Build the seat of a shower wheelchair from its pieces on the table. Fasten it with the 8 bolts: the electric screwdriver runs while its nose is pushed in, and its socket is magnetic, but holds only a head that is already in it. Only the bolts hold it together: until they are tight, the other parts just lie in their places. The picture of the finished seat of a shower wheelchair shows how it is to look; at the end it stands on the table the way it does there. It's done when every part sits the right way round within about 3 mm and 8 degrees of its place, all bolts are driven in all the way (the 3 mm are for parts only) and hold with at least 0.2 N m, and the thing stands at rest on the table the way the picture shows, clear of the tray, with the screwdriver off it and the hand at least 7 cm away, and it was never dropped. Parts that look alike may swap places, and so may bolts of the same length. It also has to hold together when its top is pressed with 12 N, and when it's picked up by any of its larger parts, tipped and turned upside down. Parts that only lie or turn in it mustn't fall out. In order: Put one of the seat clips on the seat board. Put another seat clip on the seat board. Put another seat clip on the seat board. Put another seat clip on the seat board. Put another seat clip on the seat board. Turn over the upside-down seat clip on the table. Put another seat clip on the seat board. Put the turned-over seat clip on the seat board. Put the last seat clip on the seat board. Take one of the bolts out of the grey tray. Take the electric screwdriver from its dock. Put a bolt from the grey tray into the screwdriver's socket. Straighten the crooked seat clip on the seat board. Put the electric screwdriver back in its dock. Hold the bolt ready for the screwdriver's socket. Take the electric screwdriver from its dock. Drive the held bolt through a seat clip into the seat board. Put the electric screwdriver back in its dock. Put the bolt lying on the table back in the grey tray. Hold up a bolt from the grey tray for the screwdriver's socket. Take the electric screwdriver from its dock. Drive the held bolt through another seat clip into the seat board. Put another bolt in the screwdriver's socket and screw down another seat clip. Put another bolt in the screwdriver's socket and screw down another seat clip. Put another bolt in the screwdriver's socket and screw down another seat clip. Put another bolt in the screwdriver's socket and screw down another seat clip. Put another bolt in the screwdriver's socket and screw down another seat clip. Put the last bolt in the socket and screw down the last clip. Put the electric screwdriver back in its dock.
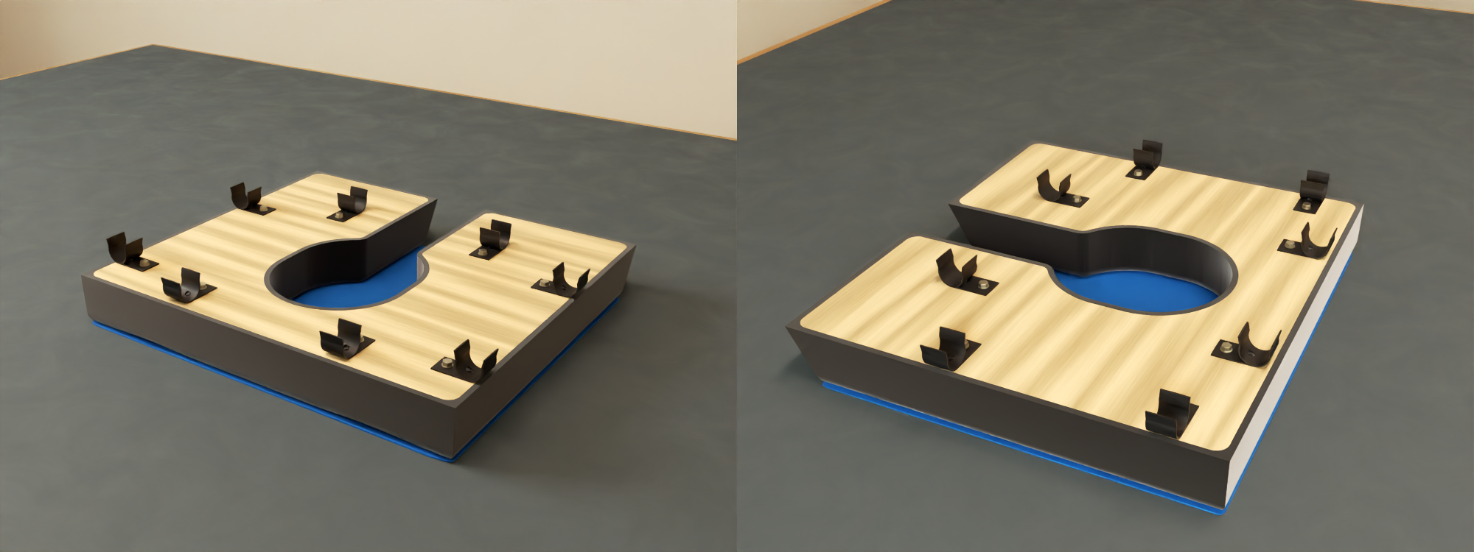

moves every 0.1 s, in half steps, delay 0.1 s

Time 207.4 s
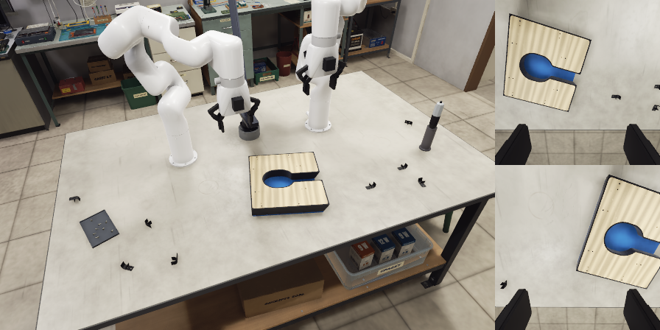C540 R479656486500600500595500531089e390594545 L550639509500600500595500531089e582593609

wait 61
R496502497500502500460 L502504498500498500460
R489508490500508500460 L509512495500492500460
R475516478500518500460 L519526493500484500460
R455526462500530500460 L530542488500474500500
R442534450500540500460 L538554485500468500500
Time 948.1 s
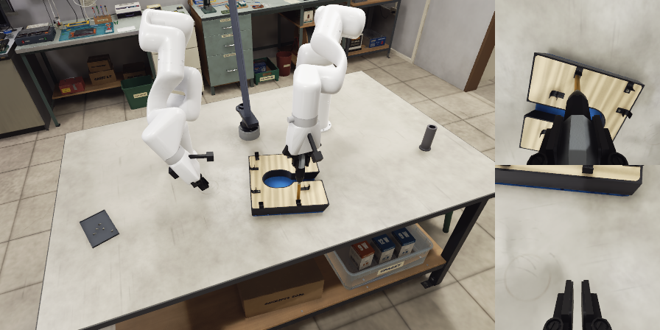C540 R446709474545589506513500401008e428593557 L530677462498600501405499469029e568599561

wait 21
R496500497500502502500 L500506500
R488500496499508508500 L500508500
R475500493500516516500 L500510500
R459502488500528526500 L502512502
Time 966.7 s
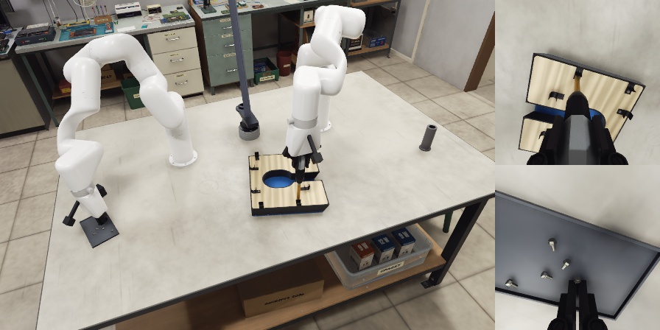C540 R352728455503600505416500555003e378601529 L530679462498600501405498469029e568599560

hold
hold
hold
hold
hold
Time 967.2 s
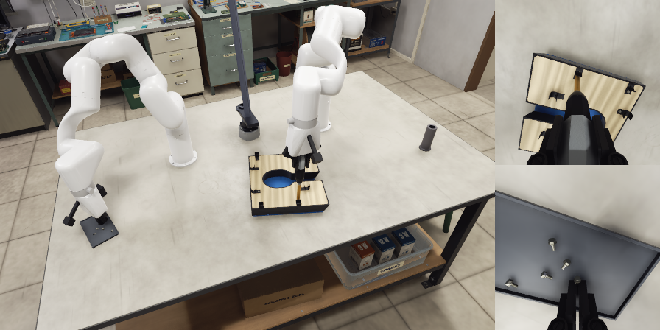C540 R352728455503600505416500555003e378601529 L530679462498600501405498469029e568599560

hold
hold
hold
hold
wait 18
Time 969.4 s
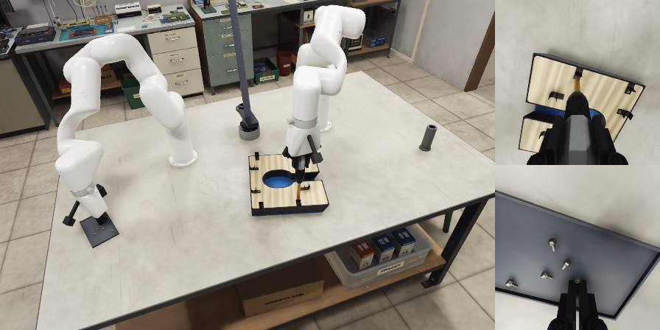C540 R352728455503600505416500555003e378601529 L530679462498600501405498469029e568599560

hold
hold
hold
hold
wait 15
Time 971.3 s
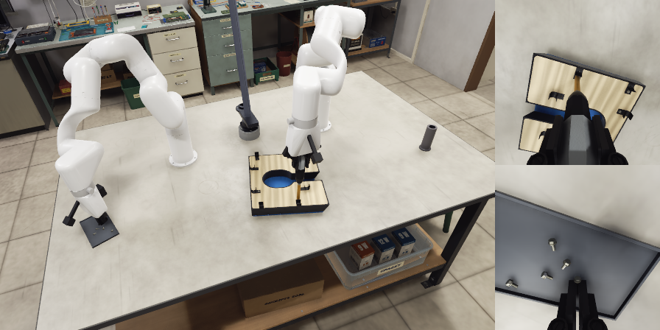C540 R352728455503600505416500555003e378601529 L530679462498600501405498469029e568599560

hold
hold
hold
hold
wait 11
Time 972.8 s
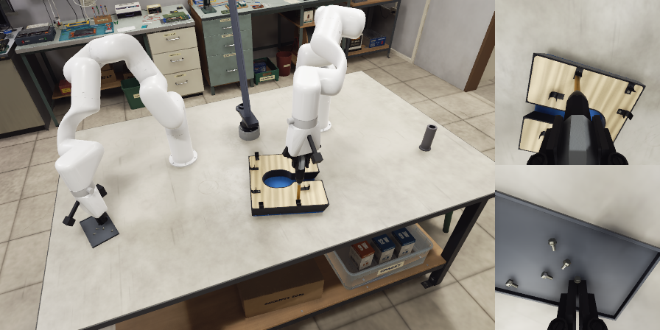C540 R352728455503600505416500555003e378601529 L530679462498600501405498469029e568599560

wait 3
R500502502
R502490502 L502502502
R504474503500496500500 L502492502
R520454501498480502500 L502478500
R541446508496460501500 L502464498
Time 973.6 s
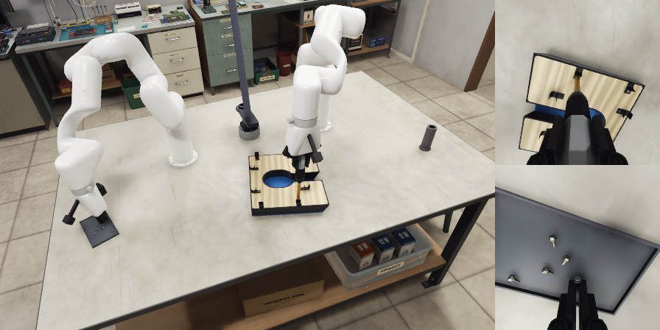C540 R353725456503600505415500553003e383598531 L530678462498600500405498469029e568599561

R561444510494448501500 L496444501502498502500
R565452515496448501500 L487442506503498506500
R571460514498444502500 L474448513504494515500
R577466514498440500500e671494493 L459460517505488523500
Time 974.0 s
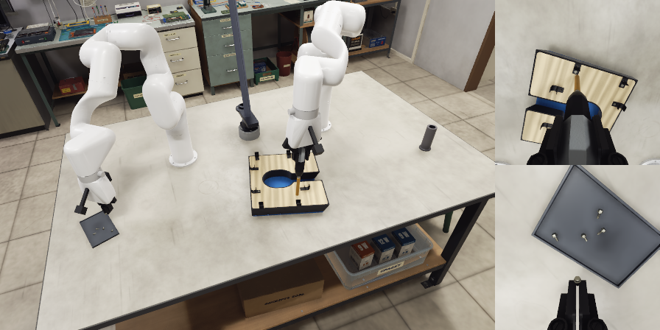C540 R366713458500600501401499516003e409592532 L528667463493600502406494467029e568598562

R580472517496438499500 L446476523508484529500
R581478515494440497500 L440488526508482531500
R589486516496438497500 L442492526506482533500
R588490520498440498500 L442496528506482533500
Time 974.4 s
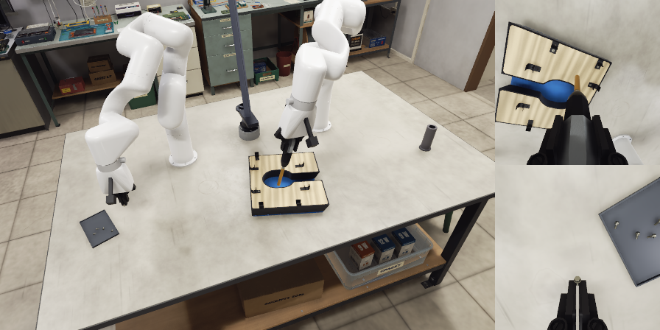C540 R381709461500600498402500478003e434593538 L518664467474597505413479456029e568596566

R594494519498436498500e554516560 L442496528506480533500
R592496519498440498500 L442498528504480531500
R596498519499438496500 L442498526502478531500
R592498519497440495500 L444502525502478531500
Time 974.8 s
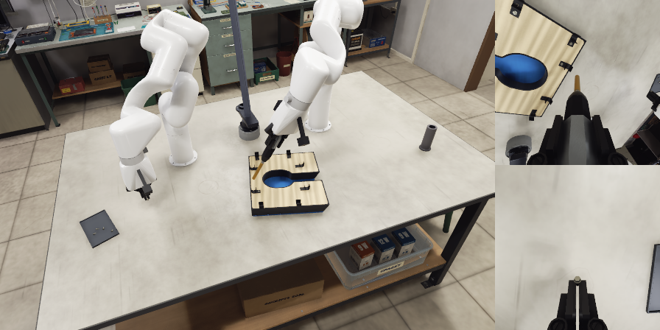C540 R400707465501600497422499438003e443597551 L506663473453588503426462444029e568594573

R590500518497440494500e504512557 L450508524502478531500
R592500519495440491500 L450514526502478531500
R592500519494440487500 L450522524500478526500
R592502523494442481500e475500537 L453530518501482522500
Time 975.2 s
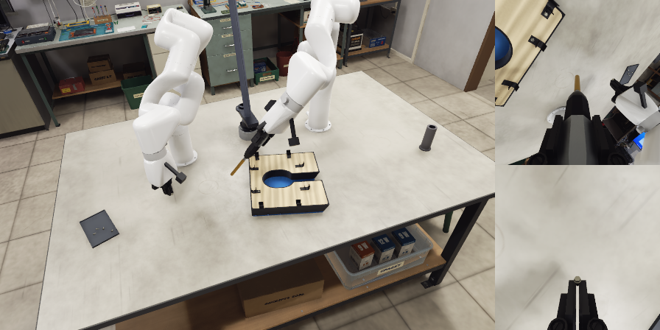C540 R419707469507600496454499411003e442599563 L495665478435576496445450433029e566592579

R590504522495442475500 L458532510500488514500
R580506519496448467500 L471526502501494506500
R573506514497454463500 L482516500500498502500
R563502511499462464500
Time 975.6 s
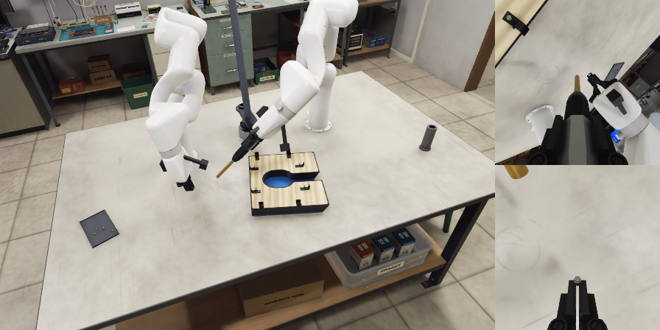C540 R437708473527596499493501400003e434596564 L488671480430571491454446429029e566593578

R550498507500470468500
R534500505501480476500
R518502502502488486500
R508502501 L500498500500500502500
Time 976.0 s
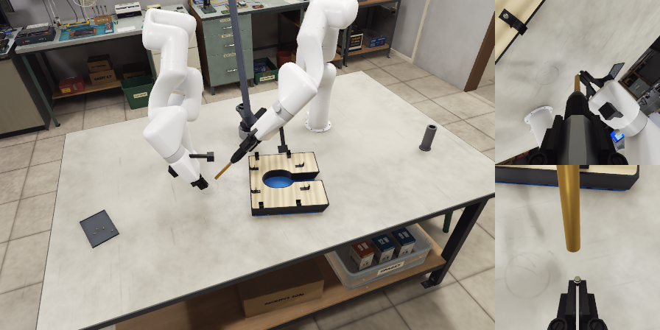C540 R446708474545589505512500401003e429593557 L487672480430571491454446429029e566593578

hold
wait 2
R500500500
hold
hold
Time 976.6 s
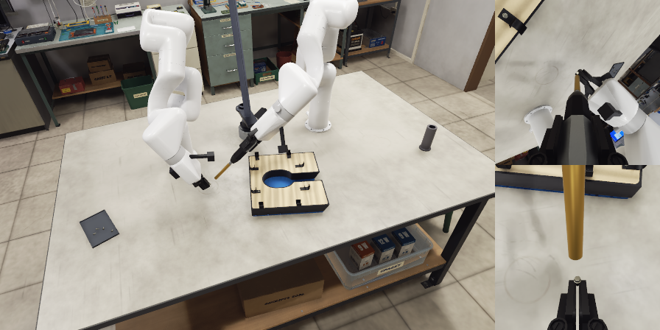C540 R447708474546589506513500401003e428593557 L487672480429570491455445429029e566593578

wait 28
L500500500
L494506499
L486516496
L478520495
L479518493
L482514498
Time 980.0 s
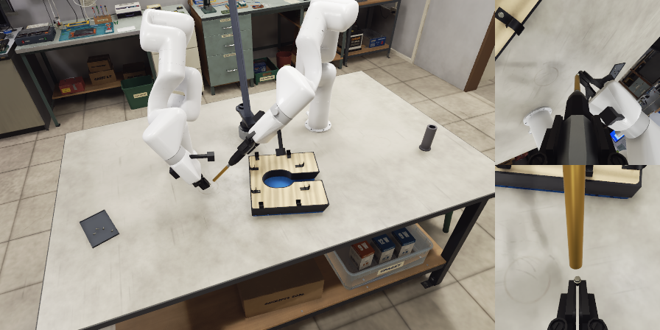C540 R447708474545589506513500401003e428593557 L484675479429570491455446429029e565594573

R500498500 L490510501
L496504499
L498504498
L496504497
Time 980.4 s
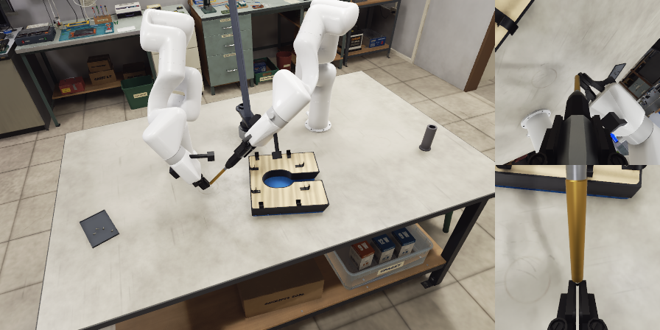C540 R447708474545589506513500401003e428593557 L482677479429570491455445430029e565594572

L496506497
L496504499
hold
hold
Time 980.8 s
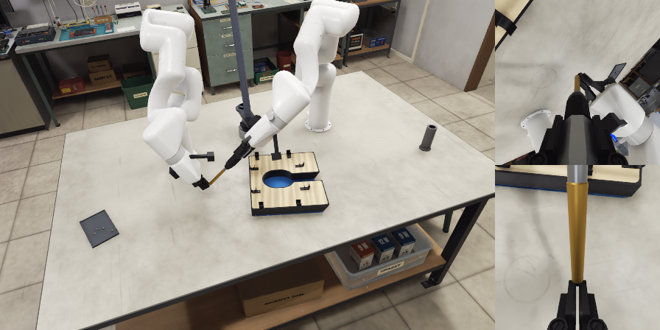C540 R446709474545589506513500401003e428593557 L482677479429570492455446429029e565595571

hold
hold
hold
hold
hold
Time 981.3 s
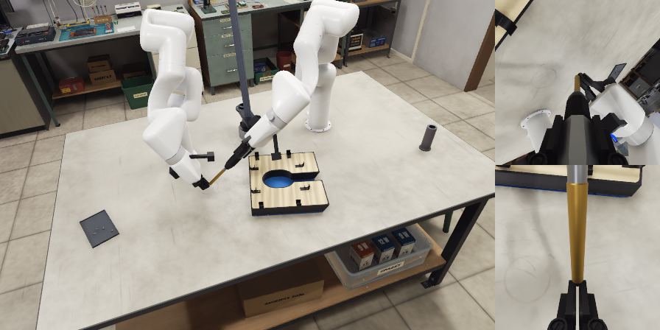C540 R446709474545589506513500401003e428593557 L482677479429570492455446429029e565595571

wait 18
L498502500498500500500
L498502500486510498500
L500502500474524497500
L500502500458540494500
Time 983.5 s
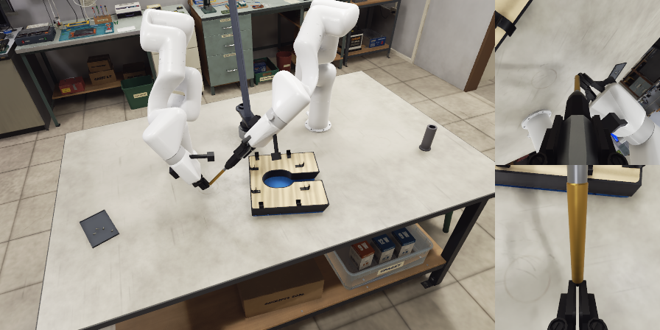C540 R446709474545589506513500401003e428593557 L482678479429570491451442435029e565595571

L500500500446552493500
L498500500439560492500
L498500500437562491500
L498502500442556494500
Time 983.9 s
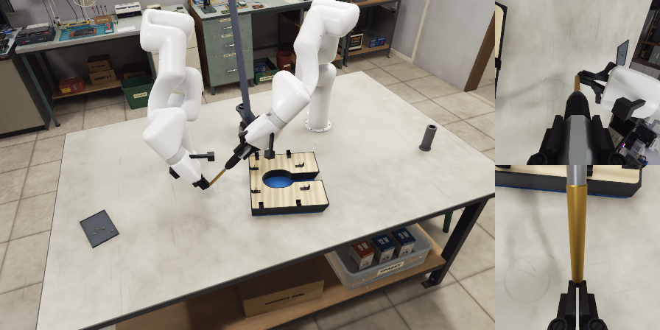C540 R446708474545589506513500401003e428593557 L482678479430571492431430482029e566595571

L498502500446552495500
L498502500460538497500
L498500502474524497500
L498500502488510498500
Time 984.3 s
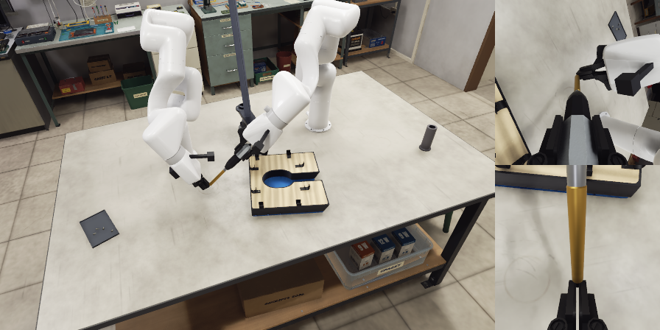C540 R446708474545589506513500401002e428593557 L482678479430571492430434528029e566595571

hold
hold
hold
hold
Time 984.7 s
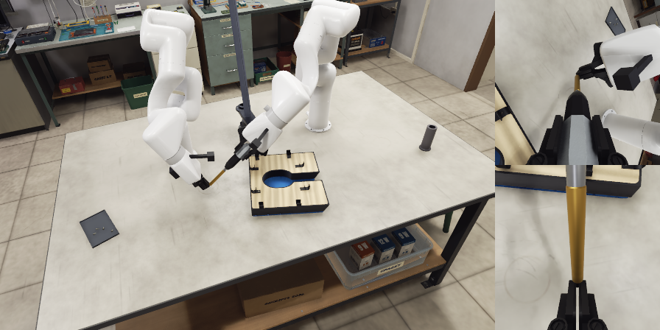C540 R446708474545589506513500401002e428593557 L482678479430571491431435532029e566595571

hold
hold
hold
hold
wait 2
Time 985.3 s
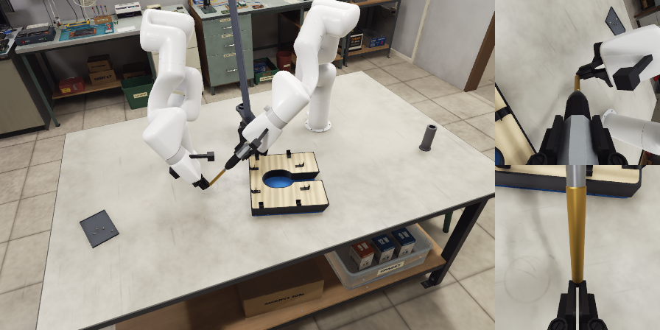C540 R446708474545589506513500401002e428593557 L482678479430571492431435532029e566595571

hold
hold
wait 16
L498500500510488503500
L498500500524476503500
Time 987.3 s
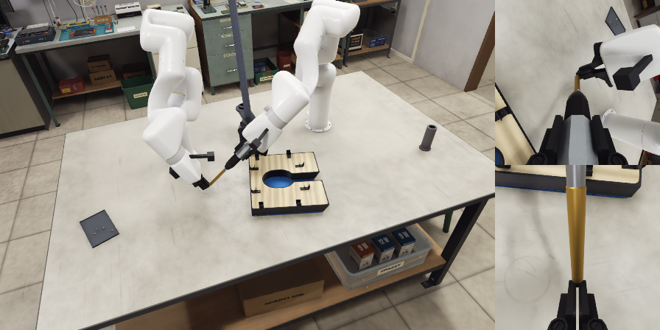C540 R446708474545589506513500401002e428593557 L482678479430571491430434529029e566595571

L498500500540458505500
L498500500552446507500
L498500500557440510500
L498498500561438510500
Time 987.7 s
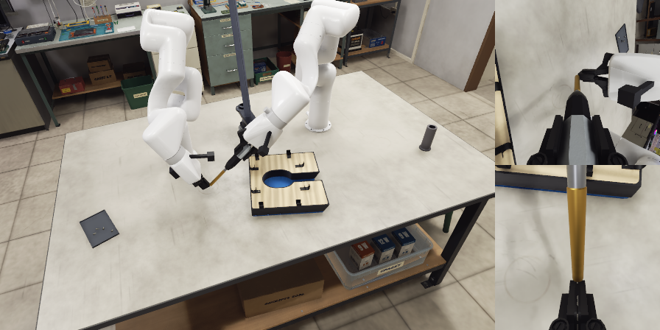C540 R446708474545589506513500401003e428593557 L482678479430571491431430483029e565595571

R502502500500500498495 L498498500559440510500
R500500500500500500500 L500498500476522497500
hold
hold
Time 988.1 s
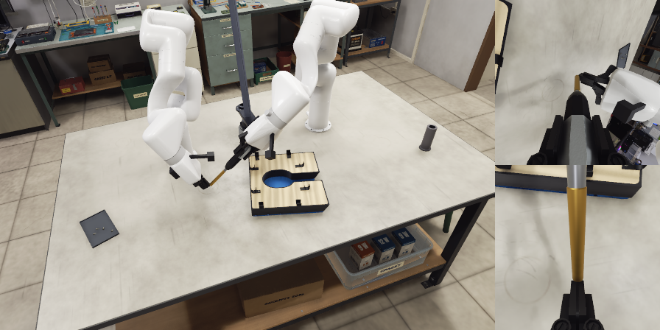C540 R447708474545589506513500401000e428593557 L482678479430571491431430480029e565595572

hold
hold
L500500500
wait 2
L500498500
hold
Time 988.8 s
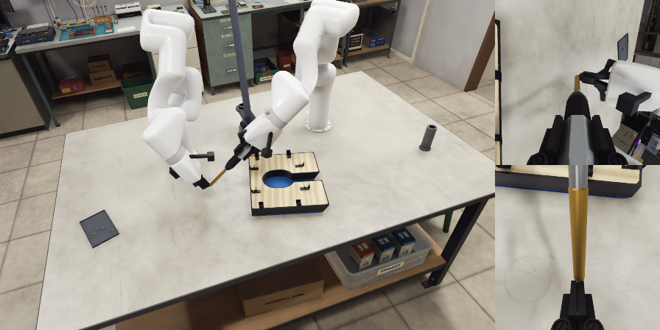C540 R446708474545589506513500401000e428593557 L482678479430571491431430481029e565595572

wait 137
L502498500
L512492500
L526480502
L544464502501500494500
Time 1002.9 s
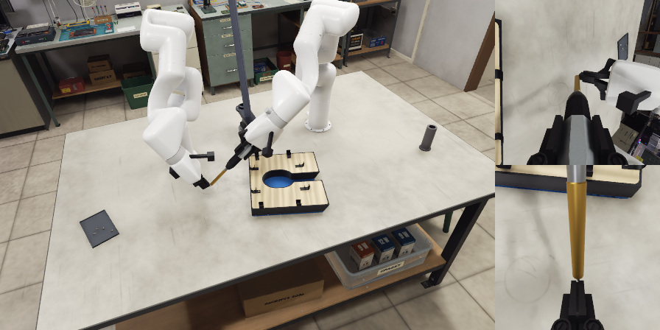C540 R446708474545589506513500401000e428593557 L485676479430571490431430481029e566594573

L490506499500500500500
L472520498
hold
hold
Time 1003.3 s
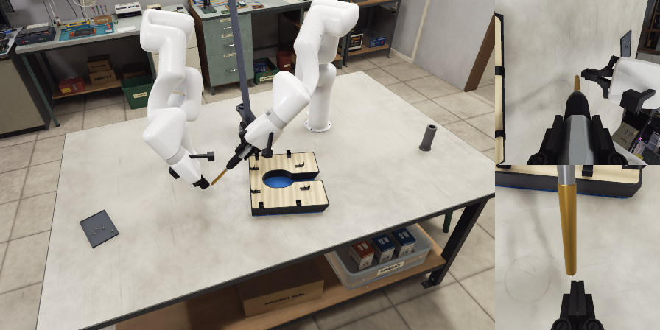C540 R447708474545589506513500401000e428593557 L483678479430571490431430481029e565594573

hold
hold
hold
hold
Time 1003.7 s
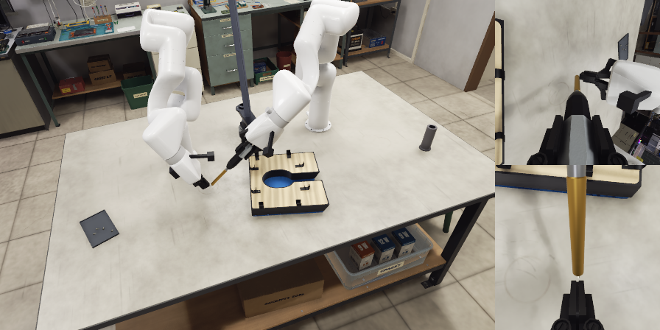C540 R446708474545589506513500401000e428593557 L483678479430571491431430481029e565594573

hold
hold
hold
hold
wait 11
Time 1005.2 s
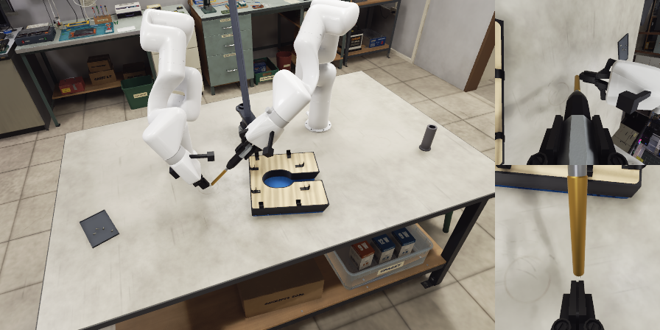C540 R446708474545589506513500401000e428593557 L483678479430571491431430481029e565594573

hold
hold
hold
hold
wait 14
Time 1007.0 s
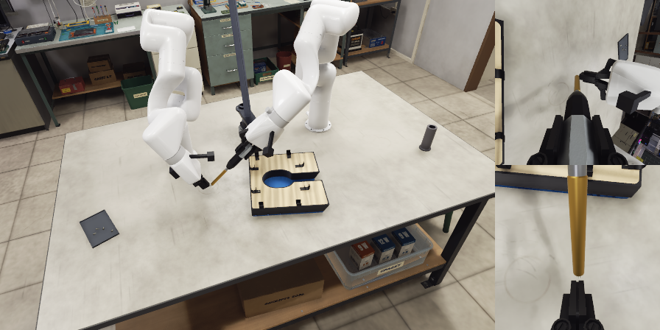C540 R446708474545589506513500401000e428593557 L483677479430571491431430481029e565594573

hold
hold
hold
hold
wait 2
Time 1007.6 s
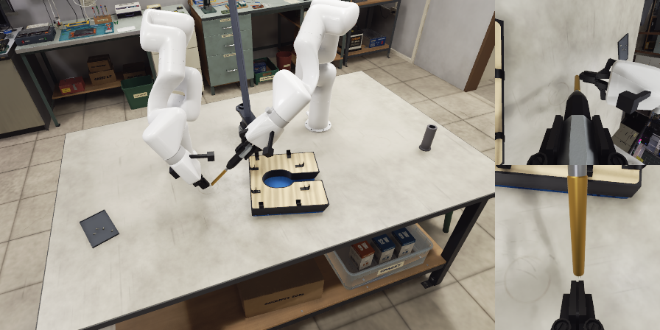C540 R446708474545589506513500401000e428593557 L483677479430571491431430481029e565594573

hold
hold
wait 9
R500500500500500500514
R500500500500500500509
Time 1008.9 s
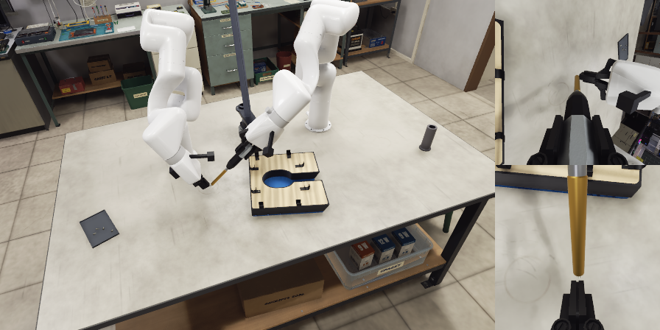C540 R446708474545589506513500401000e428593557 L483677479430571491431430481029e565594573

hold
hold
hold
L506492501
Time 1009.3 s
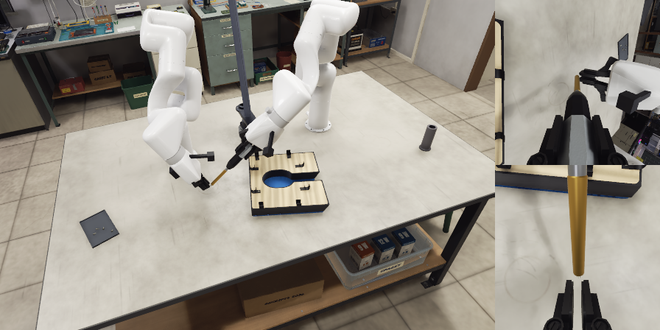C540 R446708474545589506513500401008e428593557 L483677479430571491431430481029e565594573

L516482502
L532468500501500496500
L546458500501500490500
L555452499503498480500
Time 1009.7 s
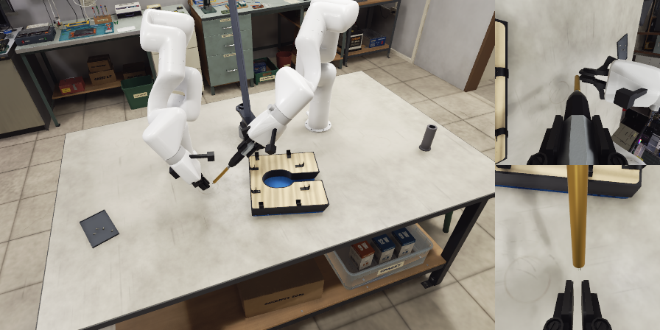C540 R446708474545589506513500401008e428593557 L489672480433573491429432481029e566593578

L563452498504498470500
L569464499507496465500
L575474498507496465500
L579486499507496465500
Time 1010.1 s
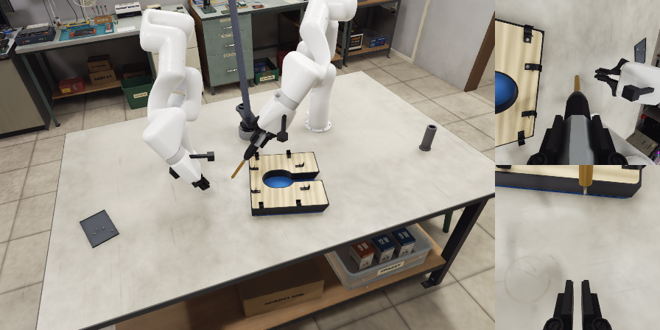C540 R446708474545589506513500401008e428593557 L500665479448585492418448477029e566592583

L581488495507496463500
L582494493507496463500
L586502491507496461500
L588510492509496463500
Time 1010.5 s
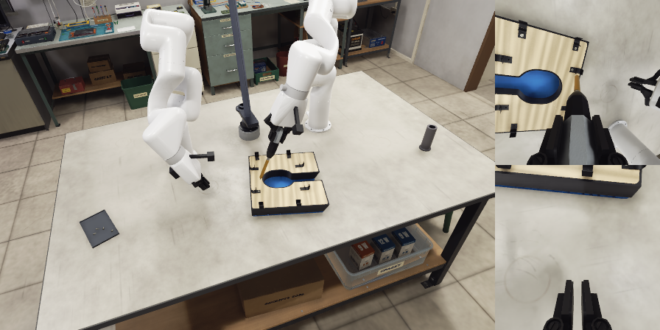C540 R446708474545589506513500401008e428593557 L517664479472596495408472473029e566592582

L584512493509496465500
L572528494508496469500
L551546497505496476500
L524552501504498486500
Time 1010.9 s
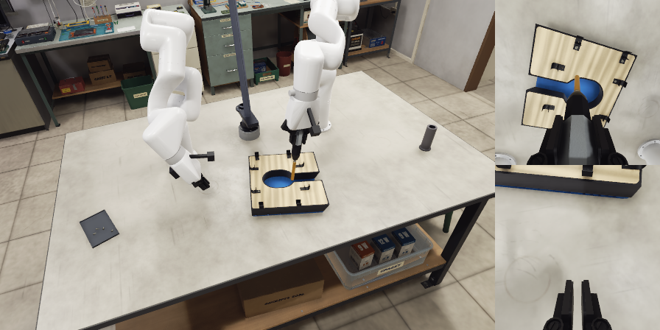C540 R446708474545589506513500401008e428593557 L533670477497600501405497469029e567593578

L508540501
L500522500
hold
hold
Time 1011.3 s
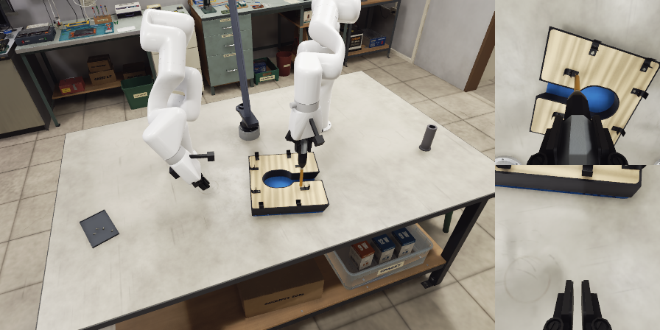C540 R446708474545589506513500401008e428593557 L534675477499600501405500469029e568593576

L500498500
hold
hold
hold
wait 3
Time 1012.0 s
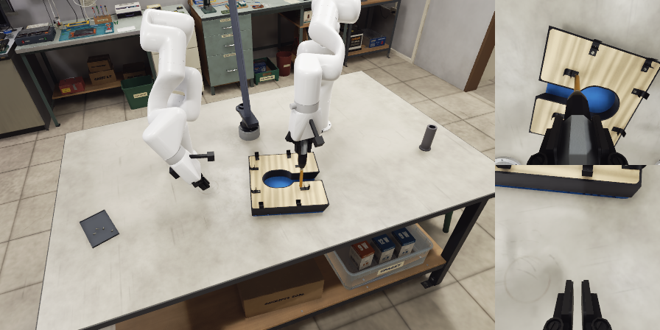C540 R446708474545589506513500401008e428593557 L534675477499600501405499469029e568593576

hold
hold
hold
hold
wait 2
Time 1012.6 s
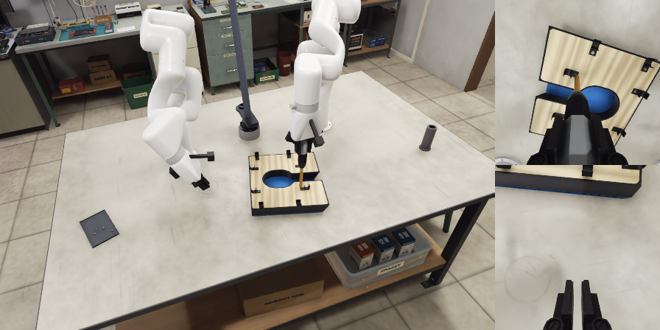C540 R446708474545589506513500401008e428593557 L534675477499600501405499469029e568593576

hold
hold
hold
hold
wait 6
